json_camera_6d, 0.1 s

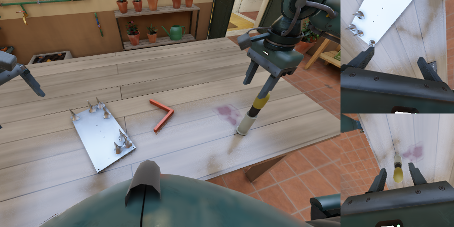R 246 -77 433, 0 66 75, -30 -72 63, 56. L -388 -17 381, 0 66 75, -33 71 -62, 110. Base. Camera 507, 0 -66 -75
{"right": {"position": [0.246, -0.077, 0.433], "rotation": [-0.954, 0.222, -0.201, -0.300, -0.718, 0.628], "gripper": 0.056}, "left": {"position": [-0.388, -0.017, 0.381], "rotation": [0.943, 0.249, -0.219, -0.332, 0.709, -0.623], "gripper": 0.110}, "base": [0.000, 0.000, 0.000]}

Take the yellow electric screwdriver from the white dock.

{"right": {"position": [0.283, -0.083, 0.439], "rotation": [-0.973, 0.178, -0.150, -0.232, -0.731, 0.642], "gripper": 0.056}, "left": {"position": [-0.388, -0.017, 0.381], "rotation": [0.943, 0.250, -0.218, -0.332, 0.709, -0.623], "gripper": 0.110}, "base": [0.000, 0.000, 0.000]}
